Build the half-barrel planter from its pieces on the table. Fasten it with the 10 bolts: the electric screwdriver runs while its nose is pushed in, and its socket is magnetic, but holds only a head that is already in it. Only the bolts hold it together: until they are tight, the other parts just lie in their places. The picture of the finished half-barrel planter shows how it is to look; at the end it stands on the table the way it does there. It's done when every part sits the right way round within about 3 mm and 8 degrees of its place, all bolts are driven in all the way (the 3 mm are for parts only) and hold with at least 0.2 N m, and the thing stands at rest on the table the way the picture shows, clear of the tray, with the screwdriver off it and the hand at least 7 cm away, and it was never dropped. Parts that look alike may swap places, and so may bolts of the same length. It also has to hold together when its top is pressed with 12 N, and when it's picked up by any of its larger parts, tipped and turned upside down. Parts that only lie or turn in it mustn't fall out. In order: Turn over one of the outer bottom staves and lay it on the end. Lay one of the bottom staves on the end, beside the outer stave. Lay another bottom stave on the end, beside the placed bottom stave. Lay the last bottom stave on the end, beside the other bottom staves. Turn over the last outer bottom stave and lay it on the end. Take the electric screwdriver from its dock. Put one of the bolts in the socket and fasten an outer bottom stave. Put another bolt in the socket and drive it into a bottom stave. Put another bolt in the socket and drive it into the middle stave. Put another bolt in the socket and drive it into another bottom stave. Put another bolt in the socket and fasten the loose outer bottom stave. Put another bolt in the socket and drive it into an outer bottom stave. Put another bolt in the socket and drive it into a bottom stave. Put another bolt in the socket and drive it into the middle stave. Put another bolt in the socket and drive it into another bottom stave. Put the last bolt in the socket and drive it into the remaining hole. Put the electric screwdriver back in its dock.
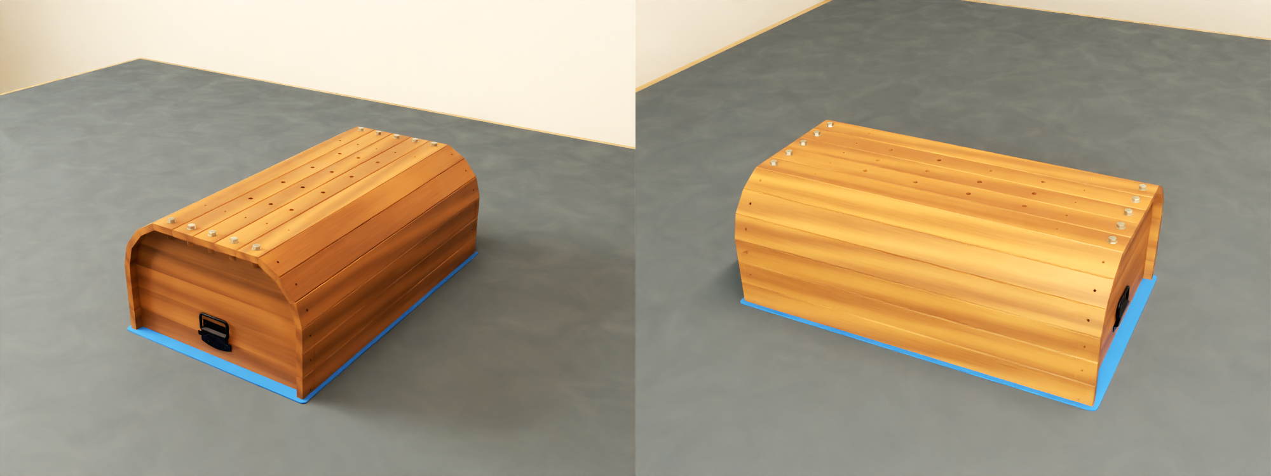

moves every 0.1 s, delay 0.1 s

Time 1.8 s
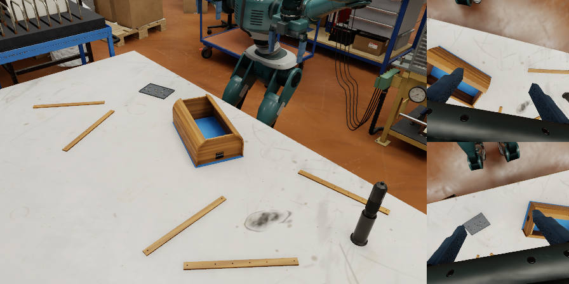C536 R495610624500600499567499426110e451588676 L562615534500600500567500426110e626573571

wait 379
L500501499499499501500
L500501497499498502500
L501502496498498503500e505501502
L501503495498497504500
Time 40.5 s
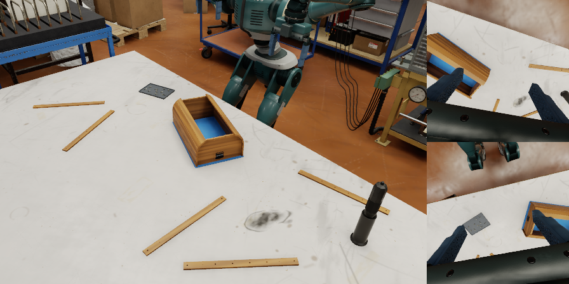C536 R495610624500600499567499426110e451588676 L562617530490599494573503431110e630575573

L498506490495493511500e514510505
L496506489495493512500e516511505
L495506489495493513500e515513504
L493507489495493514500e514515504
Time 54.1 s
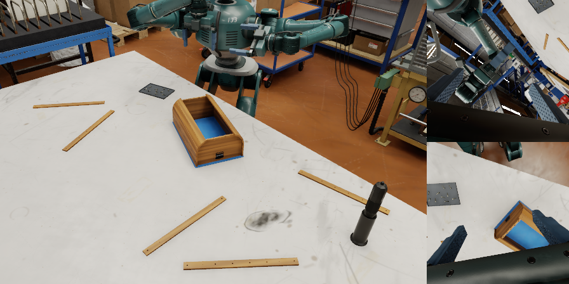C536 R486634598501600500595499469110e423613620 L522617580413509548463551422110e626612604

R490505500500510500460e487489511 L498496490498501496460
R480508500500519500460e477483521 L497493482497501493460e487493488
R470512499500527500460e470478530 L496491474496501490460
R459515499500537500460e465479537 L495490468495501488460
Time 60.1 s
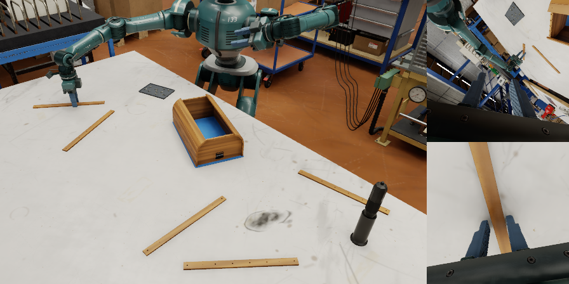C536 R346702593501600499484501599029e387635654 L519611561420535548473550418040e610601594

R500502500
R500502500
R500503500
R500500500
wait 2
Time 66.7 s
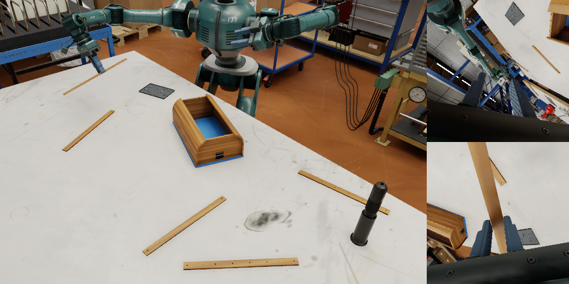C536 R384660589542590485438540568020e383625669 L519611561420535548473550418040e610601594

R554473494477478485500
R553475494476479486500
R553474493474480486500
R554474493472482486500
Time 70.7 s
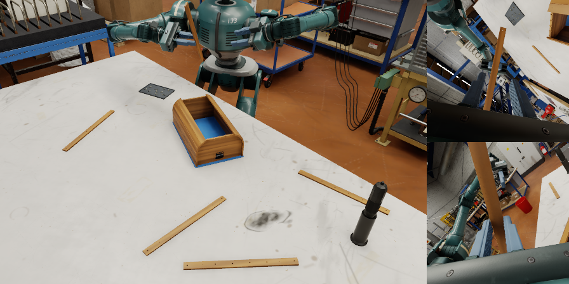C536 R484619578595500469473550418020e388639653 L520611561420535548473550418040e610602594

L487501505502497505491
L478502508503496508500
L469504511504495511500
L460505514505493514500
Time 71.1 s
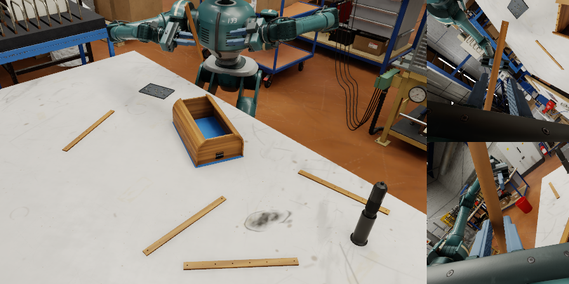C536 R484619578595501469473550418020e388639653 L516611563417530546473550418032e611603594

L456504516506492515500
L456503517506492514500
L460502515504494512500e490510489
L465500512503495509500
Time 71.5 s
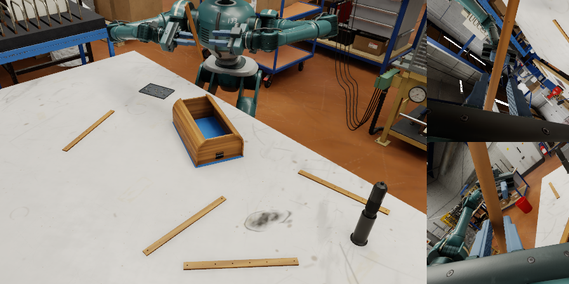C536 R484619578595501469473550418020e388639653 L497613570408508538470551419031e610609591

L473499509502497506500
L482500507
L489500504
L494499502
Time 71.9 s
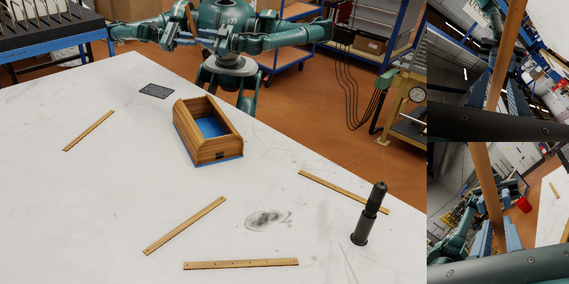C536 R484619578595500469473550418020e388639653 L486613574406498534469551419031e605611587

hold
hold
hold
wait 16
L500500501500500500497
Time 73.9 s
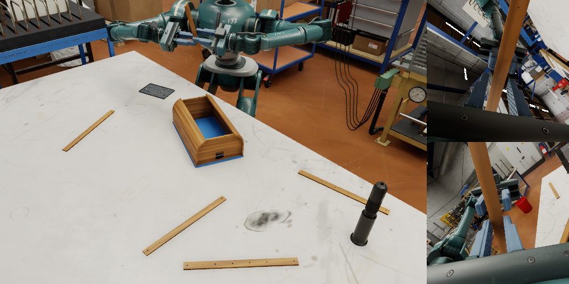C536 R484619578595500469473550418020e388639653 L484613575406498534469551419031e604611586

L500500501500500500496
L500500500
L500500500500500500497
hold
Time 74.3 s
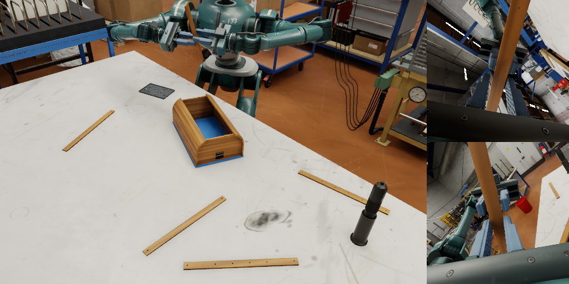C536 R484619578595500469473550418020e388639653 L484613575406498534469551419024e604611586

L500500500500500500497
hold
hold
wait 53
L500500500500500500497
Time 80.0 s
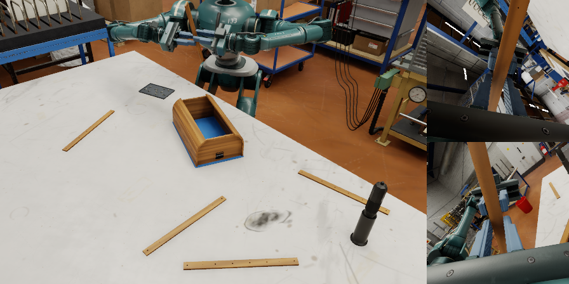C536 R484619578595500469473550418020e388639653 L483613575406498534470551419022e604611586

L500500500500500500496
L500500501500500500509
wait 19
R500500499500500500520
hold
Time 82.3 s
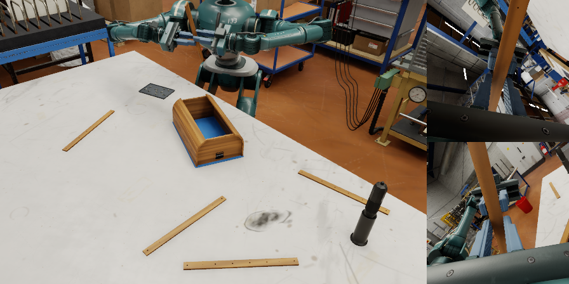C536 R484619578595500469473550418020e388639653 L483613575406498534470550419021e604611586

R500500500
L500500499
hold
hold
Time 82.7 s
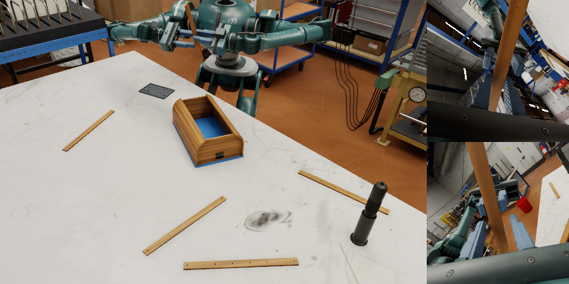C536 R484619578595500469473550418040e388639653 L483613575406498534470551419021e604611586

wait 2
R499500500
R497500501
R494500502
R488500504
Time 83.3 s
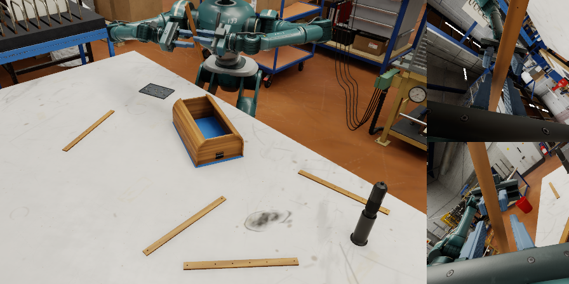C536 R483619579595500469473550418040e388640653 L483613575406498534470551419021e604611586

R482500506 L501500499
R473500509 L504502496
R466500511 L508505492498500499500
R458500513 L512509489494500497500
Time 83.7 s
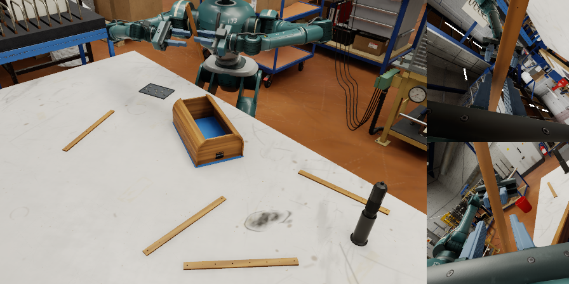C536 R475619582595500469473550418040e386640659 L485614574406498534470550419021e604611586

R453501515 L514512486489501494500
R449501516 L515517482483502490500
R447500517e494495533 L514522479476504486500
R447498518 L512526478471506483500
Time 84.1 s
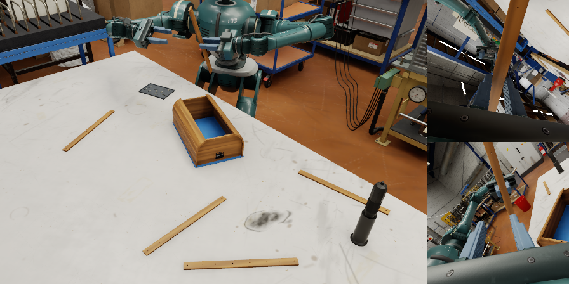C536 R457619587595500469473550418040e382641672 L490618568407511535472540413021e606609588

R450498518 L510528479468508481500
R457499515 L510530478468510480500
R465500511 L511529477468513479500
R476500508 L511529477470516479500
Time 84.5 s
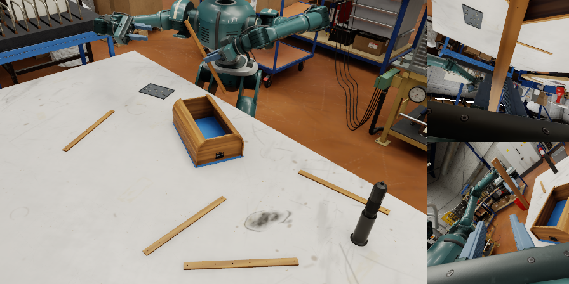C536 R435619595595500469473550418040e381639683 L495631558421554530465503406021e599600588

R486500505 L510529479472518478500
R494500502 L509530479474520477500
L509529479475522477500e464494495
L509530479478523476500
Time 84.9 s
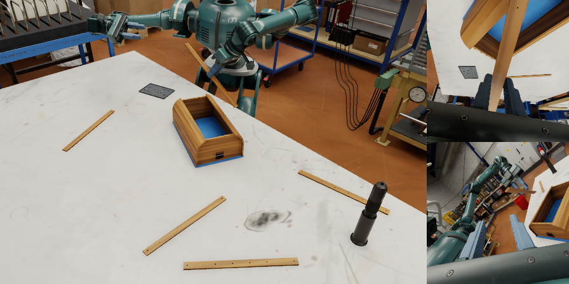C536 R430619597595500469473550418040e381639686 L499643549451585520439483423021e586594586

L509529480481523476500
L508527482485522478500e468506493
L507527484488519481500
L506528486491514485500
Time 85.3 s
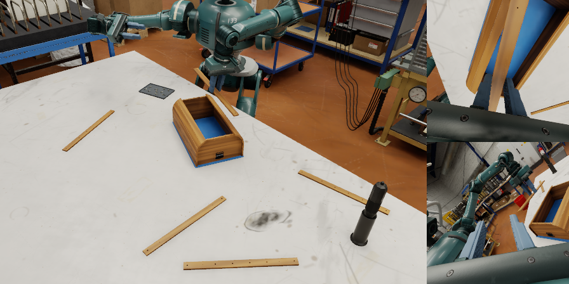C536 R430618597595500469473550418040e381639686 L502653542483598508415489448021e571594584

L504527489494510489500
L502526493497506494500e493515492
L501523496499503498500
L501520498
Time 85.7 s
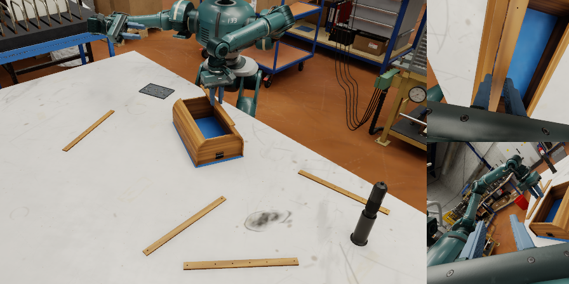C536 R430619597595500469473550418040e381639686 L504666537500600500407500464021e564599581

R500500500 L501515500
L501510500
L501506500
hold
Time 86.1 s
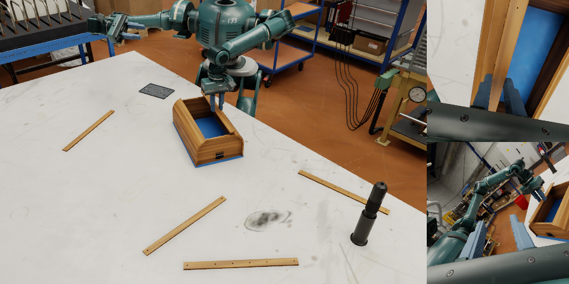C536 R430619597595500469473550418040e381639686 L505672536500600500407500464021e565602580

hold
hold
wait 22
L500501500
L500502500
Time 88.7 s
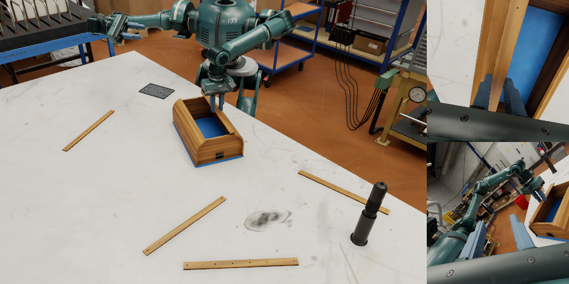C536 R430619597595500469473550418040e381639686 L505672536500600500407500464021e565602580

L499503500
L499504499
hold
L500502499
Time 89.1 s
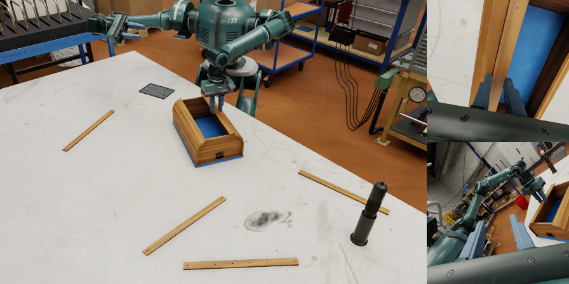C536 R430619597595500469473550418040e381639686 L504673536500600500407500464021e564603579

L500501500
hold
hold
L500500500500500500515
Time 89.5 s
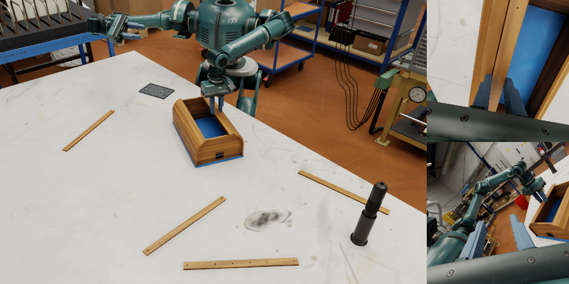C536 R430619597595500469473550418040e381639686 L504674536500600500407500464021e564603579

L500500500500500500507
hold
L500500500500500500497
hold
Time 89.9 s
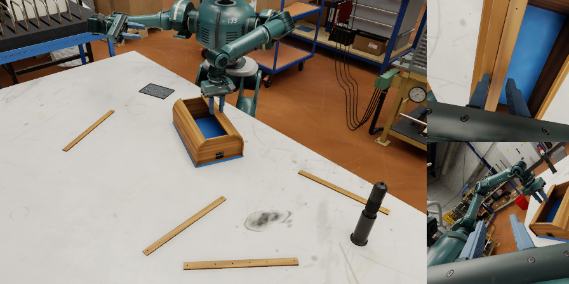C536 R430619597595500469473550418040e381639686 L504674536500600500407500464028e564603579

hold
L500498500500500500497
L500496500
L500494500
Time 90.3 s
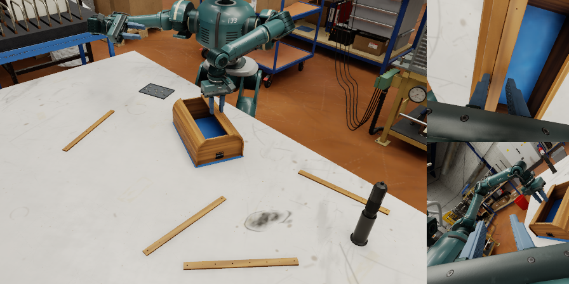C536 R430619597595500469473550418040e381639686 L504673536500600500407500464028e564603579

hold
L500498500
hold
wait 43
L501496500
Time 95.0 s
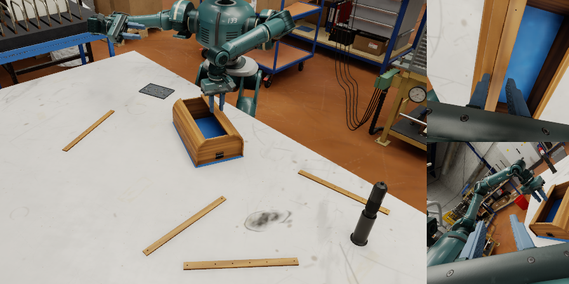C536 R430619597595500469473550418040e381639686 L504672536500600500407500464028e564602579

L502491501500499500512
L507482501500497500500
L512475501500495499500
L519468503500492500500
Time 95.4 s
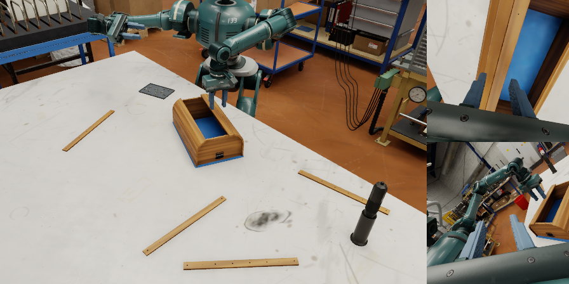C536 R430619597595500469473550418040e381639686 L506667536500600500408500461040e566601580

L526466506500489500500
L534467508500485500500
L539469509500482500500e536487513
L545471509501481500500e542494513
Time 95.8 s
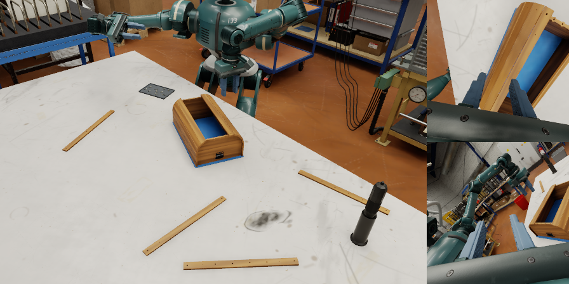C536 R430619597595500469473550418040e381639686 L518653539500600500416500445040e576593585

L549472509501481500500
L548475509500481499500
L544478508500482499500
L538482506501485499500
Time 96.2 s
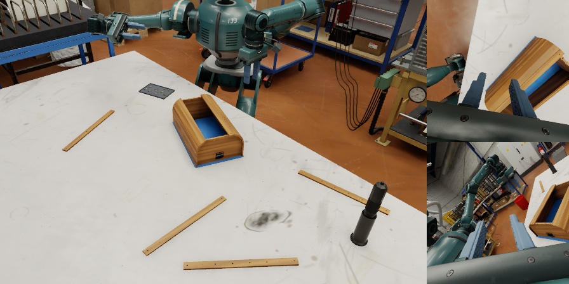C536 R430619597595500469473550418040e381639686 L538642543500600500434500425040e593590591

L533484505501487500500
L524487505500490500500
L516491504500494499500
L508496502500497499500
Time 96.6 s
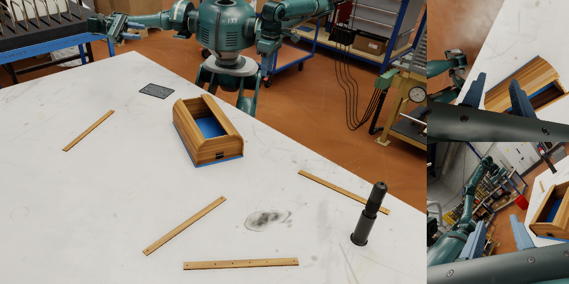C536 R430619597595500469473550418040e381639686 L549636544500600500448500415040e603590597

hold
hold
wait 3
B502503499
B505508497
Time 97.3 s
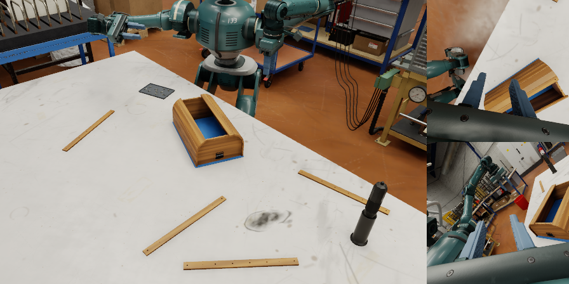C536 R430619597595500469473550418040e381639686 L551635545501600500450500413040e604590598

B508514494
B511520491
B515526489
B518530488
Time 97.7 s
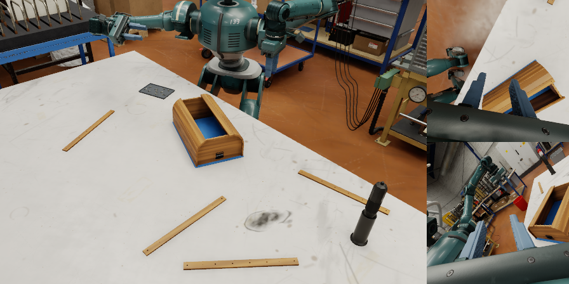C536 R432619594595500468472550418040e385639683 L553635540501600500448500414040e607590592

B520533486
B521535485
B521536484
B521536485
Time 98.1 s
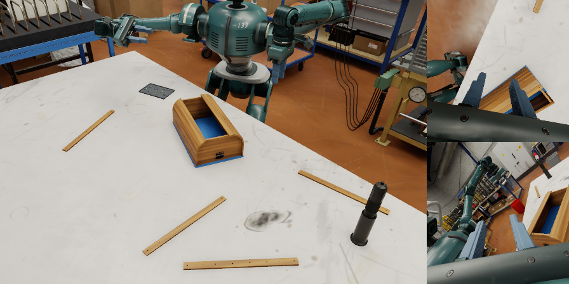C536 R438619586594500465469550419040e395639677 L557635529501600500446500416040e613590577

B521535485
B519532486
B517529488
B515525490
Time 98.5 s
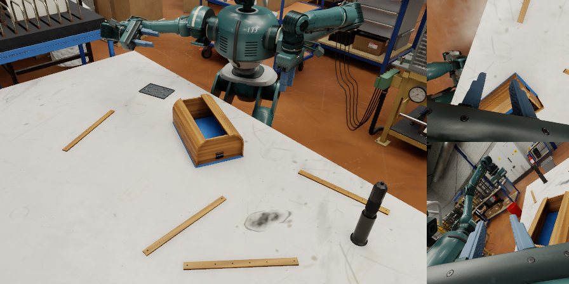C536 R446619576592500460465550421040e406639669 L562635512501600500441500419040e620590560

B512520492
B508514494
B504508496
hold
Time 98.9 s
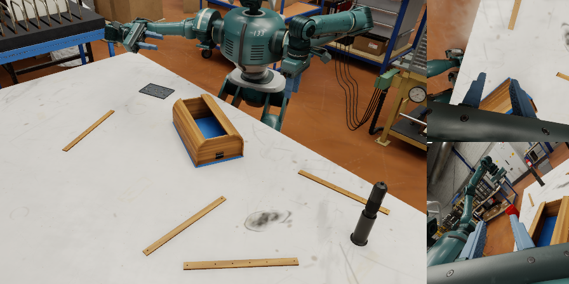C536 R451619570591500458463550422040e413639664 L565635503501600500439500420040e624590550

hold
hold
hold
hold
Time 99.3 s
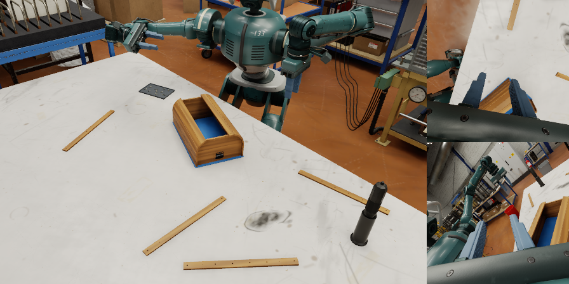C536 R451619570591500457463550422040e413639664 L565635503501600500439500421040e624590549

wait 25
L502503498
L505506495
L511512490e507513494
L517518484
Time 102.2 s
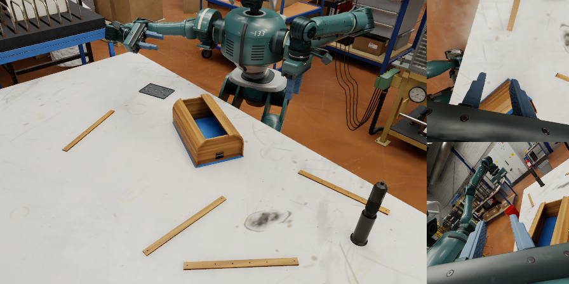C536 R451619570591500457463550422040e414639664 L565636502501600500439500421040e624590549

L522524478
L525526475
L528527473e510524492
L531529471
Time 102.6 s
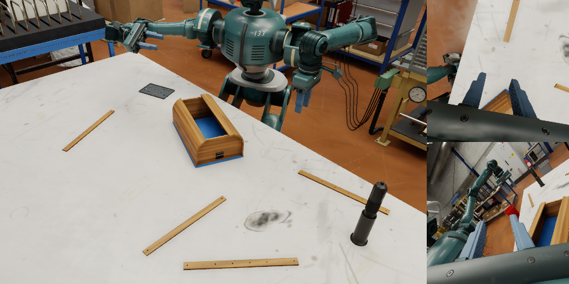C536 R451619570591500457463550422040e414639664 L574645494500600500439500421040e628597546

L533530469
L533530469
L532531471e502522492
L531532473
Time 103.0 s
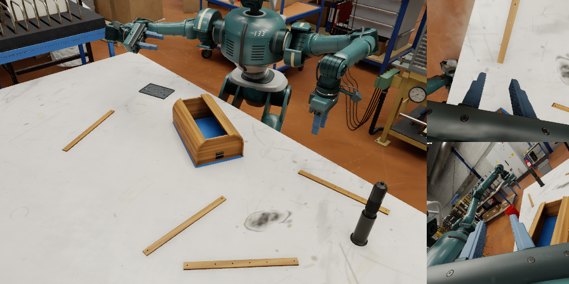C536 R451619570590500457463550422040e414639664 L588657481500600500439501421040e631606543

L529533473
L527534474
L524538476
L521542478
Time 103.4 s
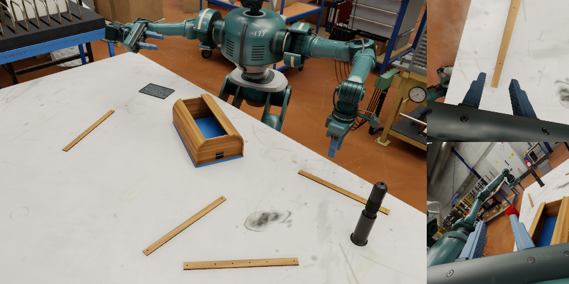C536 R451619570590500457463550422040e413639664 L599669471500600501439501421040e629615539

L517542482
L513540487
L508536492
L505532495500500500500
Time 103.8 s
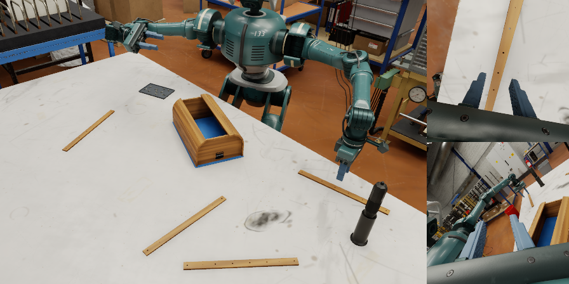C536 R451619569590500457463550422040e413639664 L607686463500600501439501421040e625624535

L502524497
L501517499
L501509500
L500505500
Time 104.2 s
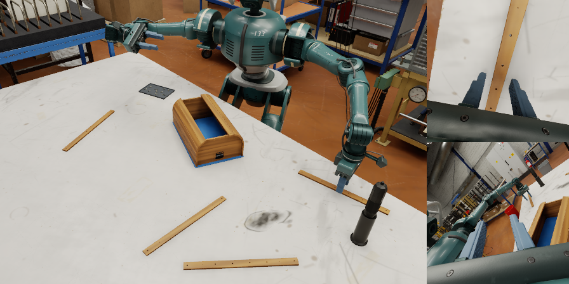C536 R451619569590500457463550422040e413639664 L609699461500600501439501421040e622630533

hold
hold
L500500500
hold
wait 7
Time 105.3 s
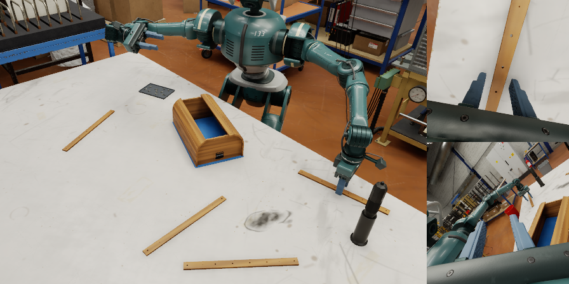C536 R451619570591500457463550422040e413639664 L609701461500600501439501421040e622630533

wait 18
L500501500500500500497
L500502499500500500496
L500502499
L500502499500500500497
L500502500
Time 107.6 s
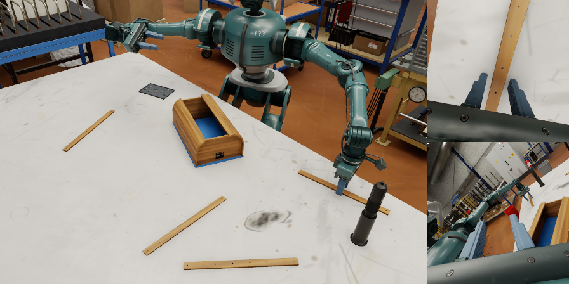C536 R451619569591500457463550422040e413639664 L609701461500600501439501421036e622631533

L500502500500500500497
L500502500
L500502500
L500502500
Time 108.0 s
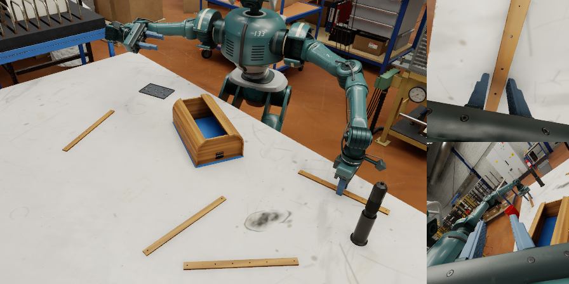C536 R451619570591500457463550422040e413639664 L609702461501600501439501421030e621631533

L501502500
L501503500
L500500500
hold
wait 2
